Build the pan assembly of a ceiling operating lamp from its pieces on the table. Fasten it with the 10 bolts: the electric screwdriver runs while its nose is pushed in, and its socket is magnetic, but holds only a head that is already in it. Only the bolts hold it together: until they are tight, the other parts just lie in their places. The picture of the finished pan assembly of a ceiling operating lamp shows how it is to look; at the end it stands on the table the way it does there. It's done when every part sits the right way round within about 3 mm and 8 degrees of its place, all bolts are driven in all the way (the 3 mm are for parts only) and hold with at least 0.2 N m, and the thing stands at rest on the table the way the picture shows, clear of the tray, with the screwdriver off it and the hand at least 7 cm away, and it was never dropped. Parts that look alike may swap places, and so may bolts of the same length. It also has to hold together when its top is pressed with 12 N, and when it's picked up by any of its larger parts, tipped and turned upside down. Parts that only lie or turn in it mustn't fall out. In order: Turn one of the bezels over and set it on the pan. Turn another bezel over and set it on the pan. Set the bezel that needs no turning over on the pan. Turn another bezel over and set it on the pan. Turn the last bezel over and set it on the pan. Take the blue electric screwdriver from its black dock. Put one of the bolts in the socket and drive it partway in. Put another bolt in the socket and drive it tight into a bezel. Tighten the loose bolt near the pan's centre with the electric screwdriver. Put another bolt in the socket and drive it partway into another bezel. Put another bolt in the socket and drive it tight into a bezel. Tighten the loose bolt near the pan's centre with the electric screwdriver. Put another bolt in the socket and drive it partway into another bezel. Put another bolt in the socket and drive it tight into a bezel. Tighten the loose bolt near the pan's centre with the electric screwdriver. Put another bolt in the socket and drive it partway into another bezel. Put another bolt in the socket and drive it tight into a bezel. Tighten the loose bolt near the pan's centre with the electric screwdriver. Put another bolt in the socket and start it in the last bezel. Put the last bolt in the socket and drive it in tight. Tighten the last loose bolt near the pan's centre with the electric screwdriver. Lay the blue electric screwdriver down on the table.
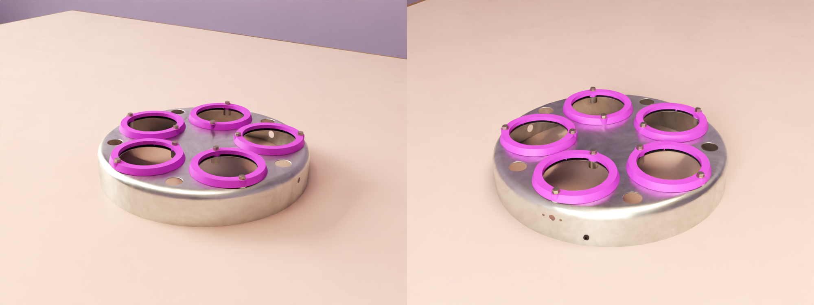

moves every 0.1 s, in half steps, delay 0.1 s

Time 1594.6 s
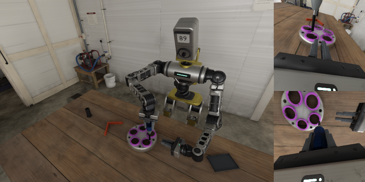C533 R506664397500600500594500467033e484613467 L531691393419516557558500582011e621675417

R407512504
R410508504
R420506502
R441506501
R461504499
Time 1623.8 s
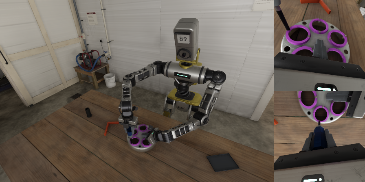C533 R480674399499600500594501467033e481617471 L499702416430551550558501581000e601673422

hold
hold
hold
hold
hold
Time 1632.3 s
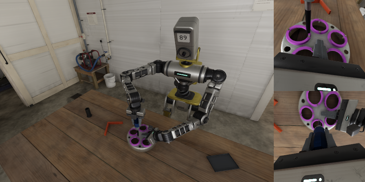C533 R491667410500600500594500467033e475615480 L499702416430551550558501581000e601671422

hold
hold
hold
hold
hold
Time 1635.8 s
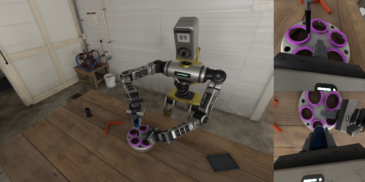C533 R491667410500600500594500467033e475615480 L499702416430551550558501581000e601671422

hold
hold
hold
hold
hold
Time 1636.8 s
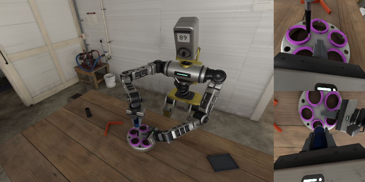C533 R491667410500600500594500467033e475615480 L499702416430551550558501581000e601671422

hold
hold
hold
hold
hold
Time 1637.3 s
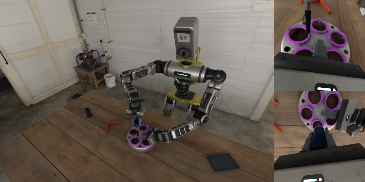C533 R491667410500600500594500467033e475615480 L499702416430551550558501581000e601671422

hold
hold
R498502501
R499510503
R499514503
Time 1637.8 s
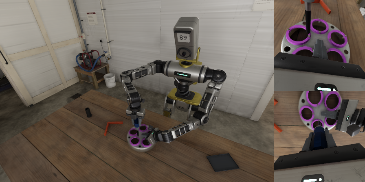C533 R491668410500600500594500467033e475615480 L499702416430551550558501581000e601671422

R498516501
R498512501
R498510501
R500506500
R500506500
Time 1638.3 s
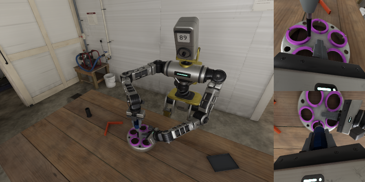C533 R491672410500600500594500467033e474617480 L499702416430551550558501581000e601671422

R499506498
R499508498
R499510498
hold
R502510499
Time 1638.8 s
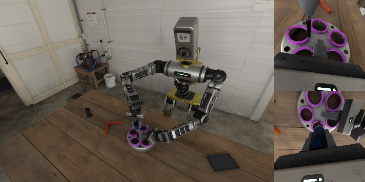C533 R491672410500600500594500467033e475617480 L499702416430551549558501581000e601671422

hold
R500508500
hold
hold
R500508500
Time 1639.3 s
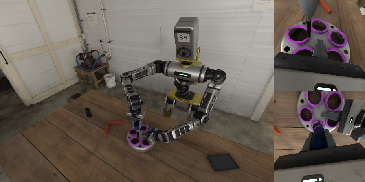C533 R491673410500600500594500467033e475617480 L499702416430551550558501581000e601671422

R500510500
hold
hold
R499510498
hold
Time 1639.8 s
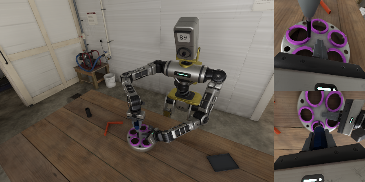C533 R491673410500600500594500467033e475618480 L499702416430551549558501581000e601671422

R502510499
hold
hold
R500510500
hold
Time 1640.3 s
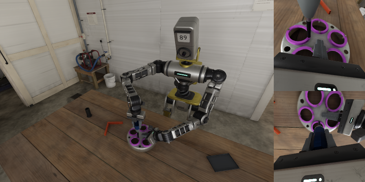C533 R491673410499600500594501467033e475618480 L499702416430551550558501581000e601671422

R499510498
hold
hold
hold
R500510500
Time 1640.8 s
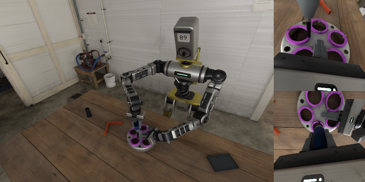C533 R491673410500600500594500467033e475618480 L499702416430551549558501581000e601671422

hold
hold
hold
hold
hold
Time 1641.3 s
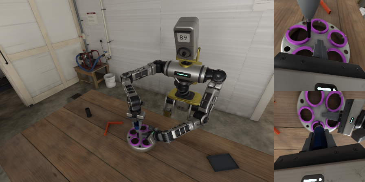C533 R491674410500600500594500467033e475618480 L499702416430551550558501581000e601671422

hold
hold
hold
hold
hold
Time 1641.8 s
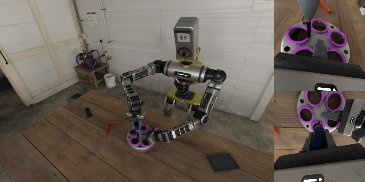C533 R491674410500600500594500467033e475618480 L499702416430551550558501581000e601671422

hold
hold
hold
hold
hold
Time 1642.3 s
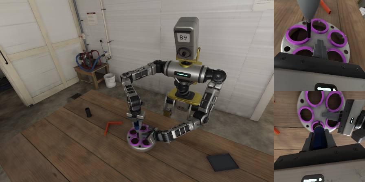C533 R491674410499600500595501468033e475618480 L499702416430551550558501581000e601671422

hold
hold
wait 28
R502500499
R502492499
R502490499
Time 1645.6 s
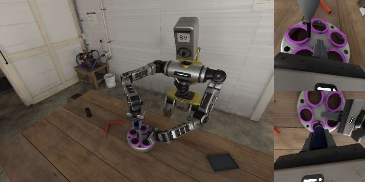C533 R491673410499600500594501467033e475618480 L499702416430551550558501581000e601671422

R502484499
R502474499
R500474500
R497484499
hold
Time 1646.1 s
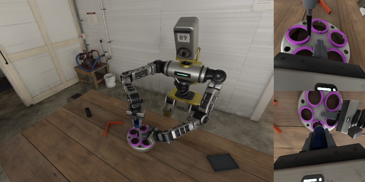C533 R492669410500600500594500467033e474616480 L499702416430551550558501581000e601671422

hold
hold
hold
hold
hold
hold
hold
R500498500
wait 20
R500486500 L504502499
R499468503 L504488499
R488458522505492504500e493472512 L513468494498500497500
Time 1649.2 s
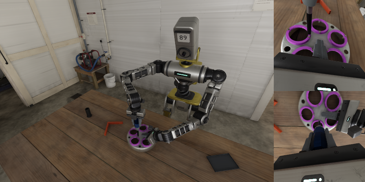C533 R491667410500600500594500467033e474615480 L499702416430552550558500581000e602671422

R472462552513482513500 L523450485499500498514e521506481
R458480575518476517500e480478539 L534448475500500500508
R452506591524472518500 L544454469500500500510e535518473
R450512595524470518500e477488553 L548454464
R450520599526470518500 L555470464502500499510e538516475
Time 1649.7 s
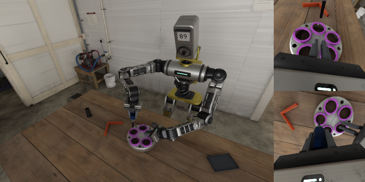C533 R482663427486598513598515487033e469611491 L508690410431553549558501582016e609671417

R451512597527470516500e483486554 L556468461
R452518598532470515500e487480554 L557478460502500499510e537510476
R453512596530472514500e490474550 L554472458
R455520596532474512500e493482548 L556478461500502500510
R455514592532474512500 L553470460
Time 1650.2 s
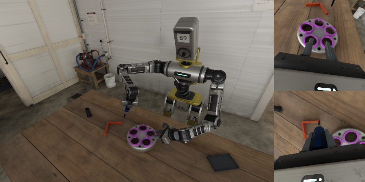C533 R470667453467589531594528519033e466607505 L522682399430553549557500582046e619671411

R456514593534474511500 L555476464500500500509
R456512593535474510500 L554474462
R454514597534476509500e498504552 L555476459500500500505
R454514595536478507500 L546478465
R456514593538478506500 L536482474
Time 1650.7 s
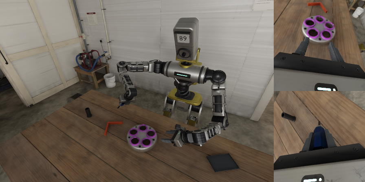C533 R457672479450573547583525549033e465608520 L537675389430553548558501582060e627668406

R456516593538480506500 L522490486
R453516596538482506500
R454520590538484506500
R459526580537486505500 L500500500
R468536561528490503500e503524519
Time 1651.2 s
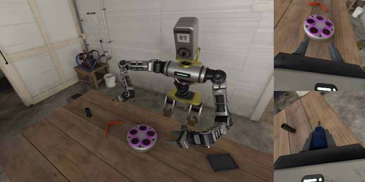C533 R445677503438552558572508569033e466612532 L540673386430553549558501582060e629667405

R479548540518494502500
R489556519510496501500e498532487
R496560505 Le500494500
R500556500e496526469
R502544499 Le499492503
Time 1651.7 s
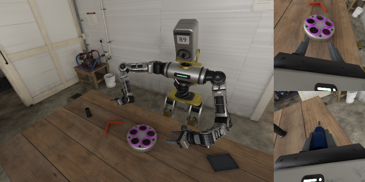C533 R441691511435544562569500573033e466619528 L540672386430553549558501582060e629668405

R503528501e501518487
R502508499501500502500
hold
hold
hold
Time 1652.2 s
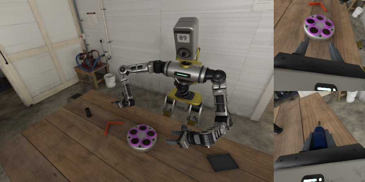C533 R441696511435544562569500573033e466621526 L541673386430553549558501582060e629667405

hold
hold
hold
R500502500500500500507
R500514500
R500524500
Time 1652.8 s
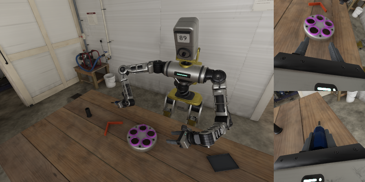C533 R441698511435544562569500573033e466621526 L541673386430553549558501582060e629667405

R500528500
R503528501
R503532501
R503530501
R500526500e502516503
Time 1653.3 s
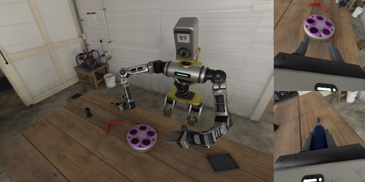C533 R441705511434542562569500573033e466626521 L541673386430553549558501582060e629667405

R500520500
R499516503
R500512500
hold
hold
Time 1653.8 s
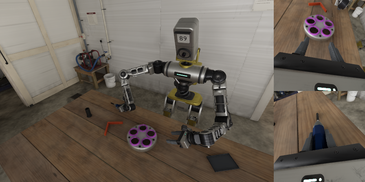C533 R442709511434543562569500573033e467629520 L541673386430553549558501582060e629668405

hold
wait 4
R500502500499500498527
hold
hold
hold
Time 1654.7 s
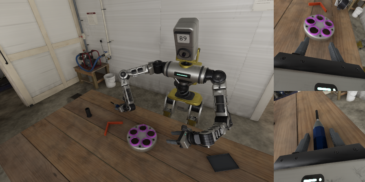C533 R442709511435543562569500573060e467629520 L541673386430553549558501582060e629668405

R500498500
R505484497
R508466495
R507448493
R504436495
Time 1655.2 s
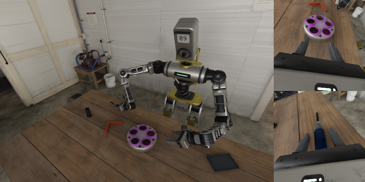C533 R443702510435544562569500573060e466625524 L541673386430553549558501582060e629668405

R500422500
R494412506
R493412507
R493420507
R493438504e507474529
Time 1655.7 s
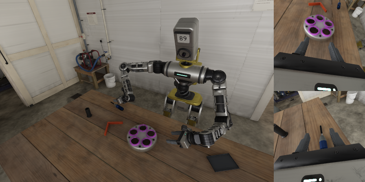C533 R442681511435544562569500573060e468617537 L541673386430553549558501582060e629668405

R495460503e503474512 Le500498500
R497482502
R498494501
hold
hold
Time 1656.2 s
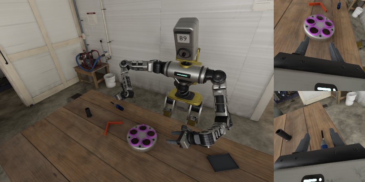C533 R441675512435544562569500573060e468614539 L541673386430553549558501582060e629668405

hold
hold
hold
hold
hold
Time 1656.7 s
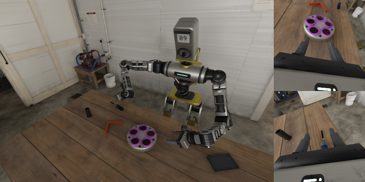C533 R441675512435544562569500573060e468614539 L541673386430553549558501582060e629668405

hold
hold
hold
hold
hold
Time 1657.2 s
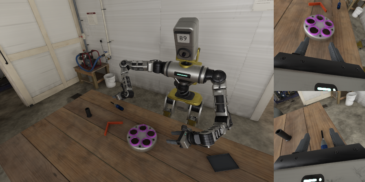C533 R441675512435544562569500573060e468614539 L541673386430553549558501582060e629668405

done
